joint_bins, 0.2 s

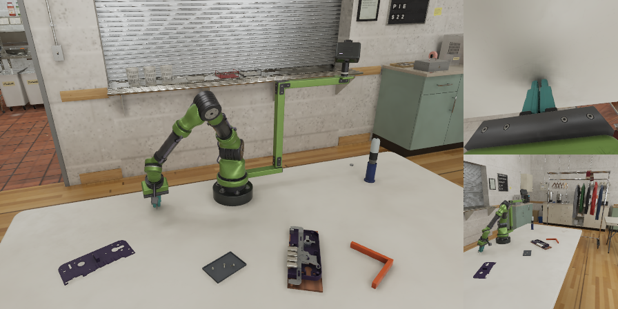R joints 31 39 -54 128 7 36 73, -19 -319 19, -38 -2 -92, 7 -100 0, 7. Camera 1160 -344 725, -88 26 -40, 29 96 -2

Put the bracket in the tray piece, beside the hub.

128 128 128 128 128 128 128 15
